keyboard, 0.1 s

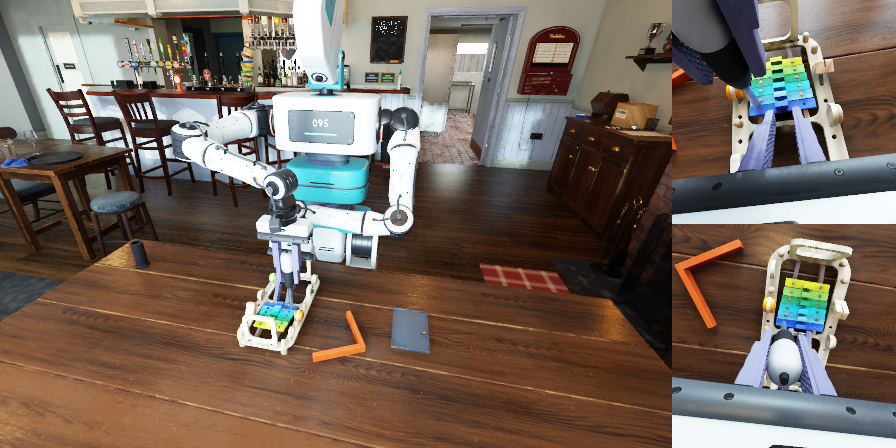R -121 503 696, 1 100 1, -98 1 22, 34. L -148 600 726, -14 76 -63, -98 0 22, 25. Base. Camera 644, 0 45 89, 100 -1 0

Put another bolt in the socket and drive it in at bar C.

R> x10
